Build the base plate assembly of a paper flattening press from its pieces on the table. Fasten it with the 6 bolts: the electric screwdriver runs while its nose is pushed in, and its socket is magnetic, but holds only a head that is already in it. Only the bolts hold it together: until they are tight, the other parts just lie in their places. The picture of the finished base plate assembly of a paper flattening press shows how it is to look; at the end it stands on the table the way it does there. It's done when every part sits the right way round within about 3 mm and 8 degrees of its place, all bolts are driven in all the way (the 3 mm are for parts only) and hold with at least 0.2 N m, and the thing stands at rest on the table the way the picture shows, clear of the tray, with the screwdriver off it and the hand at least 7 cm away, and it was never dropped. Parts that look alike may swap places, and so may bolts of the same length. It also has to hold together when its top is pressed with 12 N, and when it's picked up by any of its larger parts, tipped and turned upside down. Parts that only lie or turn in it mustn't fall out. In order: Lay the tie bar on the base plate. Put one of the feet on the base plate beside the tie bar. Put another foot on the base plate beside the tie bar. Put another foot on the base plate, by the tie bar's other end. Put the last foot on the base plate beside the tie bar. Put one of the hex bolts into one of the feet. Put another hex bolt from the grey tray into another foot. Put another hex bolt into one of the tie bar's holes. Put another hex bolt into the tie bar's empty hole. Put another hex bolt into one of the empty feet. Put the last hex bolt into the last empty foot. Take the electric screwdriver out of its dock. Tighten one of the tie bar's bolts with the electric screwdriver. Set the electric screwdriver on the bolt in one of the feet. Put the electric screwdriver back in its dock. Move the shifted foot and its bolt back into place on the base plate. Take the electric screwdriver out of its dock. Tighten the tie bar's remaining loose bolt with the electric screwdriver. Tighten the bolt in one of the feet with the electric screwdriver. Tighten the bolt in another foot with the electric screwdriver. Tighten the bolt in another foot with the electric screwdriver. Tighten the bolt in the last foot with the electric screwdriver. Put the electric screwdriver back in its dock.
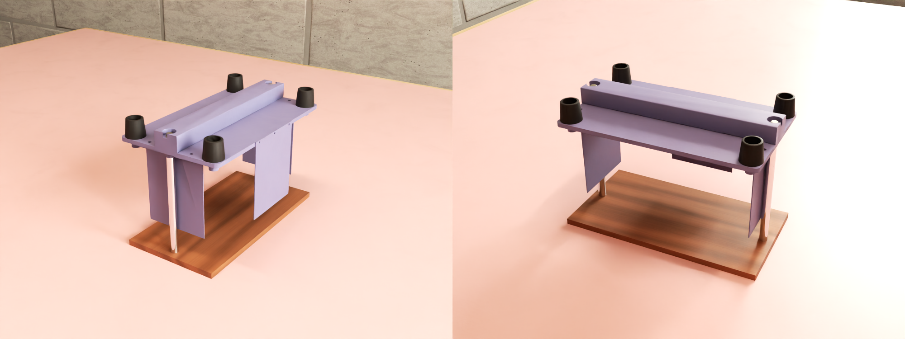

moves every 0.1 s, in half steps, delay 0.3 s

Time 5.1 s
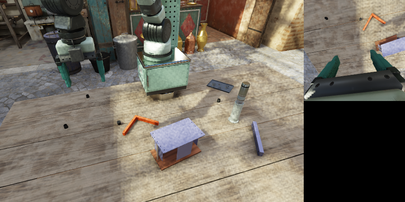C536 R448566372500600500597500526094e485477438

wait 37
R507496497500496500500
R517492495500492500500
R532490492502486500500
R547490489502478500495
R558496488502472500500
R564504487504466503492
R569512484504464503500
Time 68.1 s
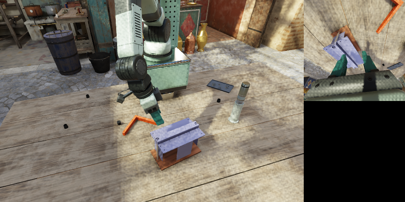C536 R505609373533594504486500599047e487489419

R443516529503528527500
R444516531503528525500
R444518533503528525500
R446520536505526526500
R447522538509528526500
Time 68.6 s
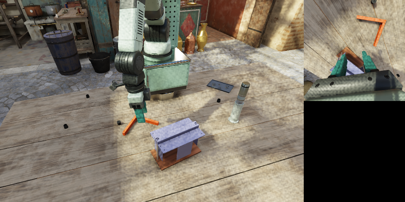C536 R489613380510600499513500599047e494485422

R451524541509528524500
R454526545509528524504
R454528545511528525500
R458528542514526523500
R460534547514528523500
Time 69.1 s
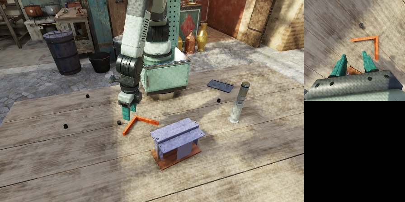C536 R473619391485599507541500591047e506489416

R462538547514528521500
R463542548516526520500
R468546544515524517500
R479548534511520515500
R487544524508514510503
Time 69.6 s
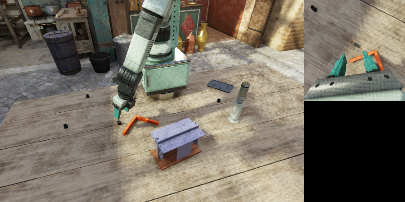C536 R463628403470593523561500579051e515500407

R494532511505506505500e510544480
R497518504
R500508500500502500496
R500502500500502500500
hold
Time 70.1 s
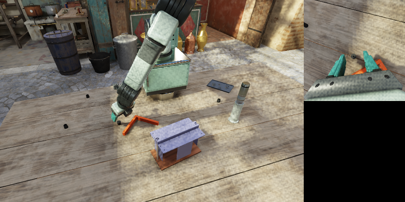C536 R458639410465587535571500570054e519517397

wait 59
R500502500500500500497
R500506498
R499514496
R497522493500500500497
R497528493
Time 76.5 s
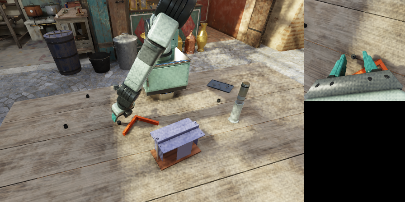C536 R458639410465587536572500569050e519518396

R499530496500500500497
R499528496
R500520498500500500497
R500512498
R500504500500500500497
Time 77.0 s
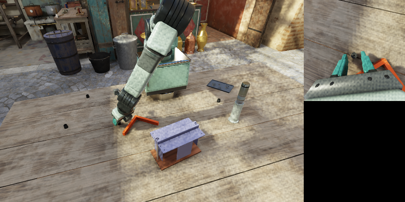C536 R458646408465587536572500569041e518525393

hold
R500500500500500500497
hold
R500500500500500500497
hold
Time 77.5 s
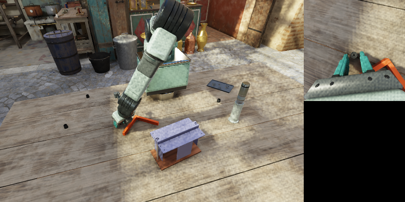C536 R458648408465587536572500569035e518526392

R500500500500500500497
hold
R500500500500500500497
hold
R500500500500500500497
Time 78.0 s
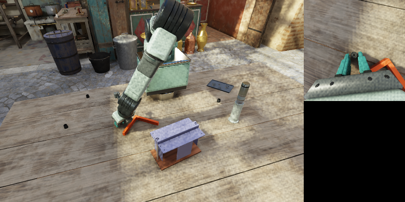C536 R458648408465587536572500569026e518526392

hold
R500500500500500500497
hold
hold
R500500500500500500497
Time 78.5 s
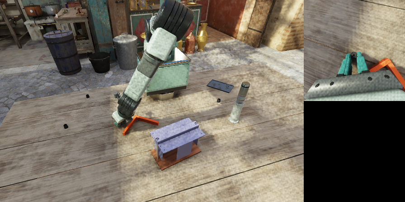C536 R458648408465587536572500569019e518526392

hold
hold
hold
hold
Re452476506
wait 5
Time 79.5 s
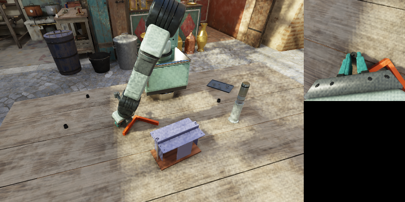C536 R458648408465587536572500569019e512523393

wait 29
R500496500
R498488498
R495476493497498495500
R493466486491498492500
R489464475486498487500
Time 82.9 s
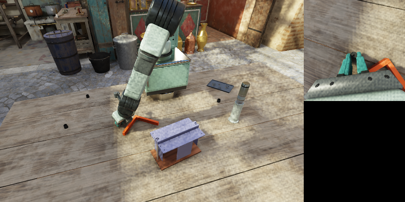C536 R458647408465587536572500569019e511522394

R482466468482496480500
R479472463478494477500
R480482461477494475500
R478486459475494474500
R476488458475496474500
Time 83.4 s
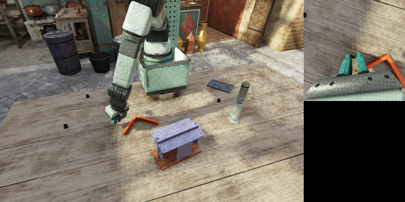C536 R455639402476594524570500571019e500510400

R478490459477496475500
R480492459477494475500
R480494459475494472500
R480496459475496472500
R480500461477496473500
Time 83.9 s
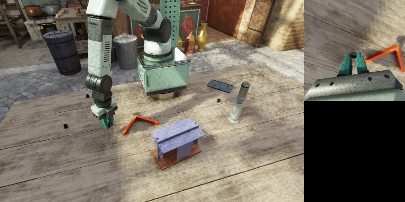C536 R448635389501600499565500576019e465502418

R482502461478494471500
R482504461478494471500
R480506459478494471500
R480508459478496471500
R480506459478496471500
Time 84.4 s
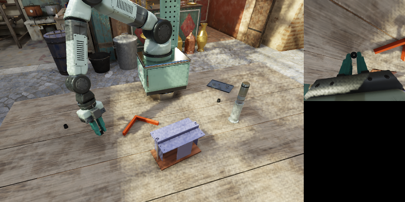C536 R443635380524595481562500578019e444510433

R478506457477494473500
R478510457479494471500
R482514459479496471500
R481520463479496473500
R484528468483496476500
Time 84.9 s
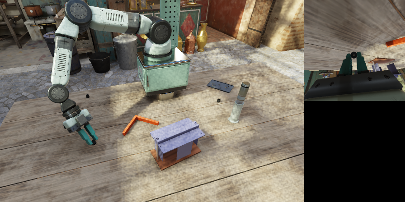C536 R437637367552577464557500582019e425537445

R487532475488498481500
R492528482491498486500
R496520491
R498512498498500498500
hold
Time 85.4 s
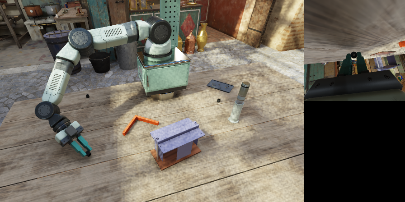C536 R433643359567560457555500584019e423558444

R500502500
hold
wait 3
R500504500
R500506498
R500508498
